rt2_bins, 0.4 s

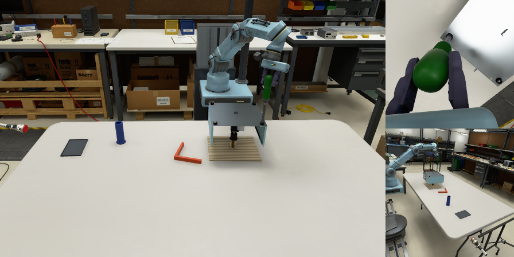R 741 101 391, 28 -25 -93, -65 -76 0, 34. Base. Camera 1881 -244 811, -87 4 -49, 4 100 1

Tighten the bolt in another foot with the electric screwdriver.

0 128 128 128 128 128 128 253 128 128 128
